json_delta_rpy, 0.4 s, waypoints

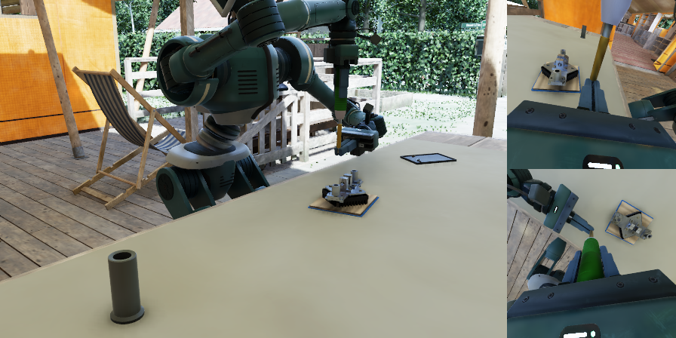R 354 53 251, 0 1 -100, 78 -63 -1, 32. L 354 64 92, 3 -98 -18, -100 -3 0, 2. Base. Camera 1005 -1003 379, -65 71 -26, 74 67 -1

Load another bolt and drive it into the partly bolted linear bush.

{"right": {"position": {"x": -1.7, "y": 3.5, "z": -0.6}, "rotation": {"roll": 0.0, "pitch": -0.6, "yaw": -48.6}, "grip": 0.00}, "left": {"position": {"x": -0.4, "y": 0.0, "z": -0.5}, "grip": 0.00}}
